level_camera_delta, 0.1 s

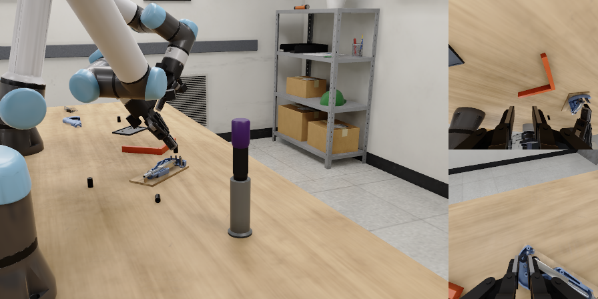R -153 324 1174, 57 82 2, 4 -1 -100, 12. L -221 267 1425, -35 82 -46, 79 -1 -61, 28. Camera 1163, 0 29 96, 100 0 0

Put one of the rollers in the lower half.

R500501499500500500488 L500500500
